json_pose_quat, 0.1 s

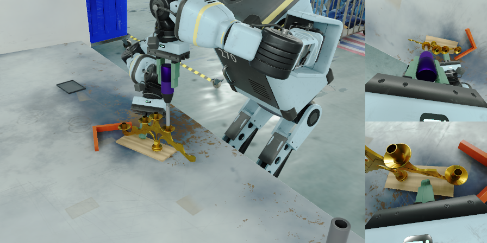R 503 13 782, 54 46 -70, 64 -77 0, 0. L 476 132 1008, 1 1 -100, 35 -94 0, 36. Base. Camera 1000 1012 1442, -48 -73 -48, -84 54 1
{"right": {"position": [0.503, 0.013, 0.782], "rotation": [0.134, -0.867, -0.315, -0.362], "gripper": 0.000}, "left": {"position": [0.476, 0.132, 1.008], "rotation": [0.001, -0.984, -0.175, -0.008], "gripper": 0.036}, "base": [0.000, 0.000, 0.000]}

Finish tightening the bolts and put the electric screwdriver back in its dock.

{"right": {"position": [0.504, 0.012, 0.778], "rotation": [0.134, -0.867, -0.314, -0.362]}, "left": {"position": [0.476, 0.132, 1.007], "rotation": [0.000, -0.985, -0.175, -0.008], "gripper": 0.000}}
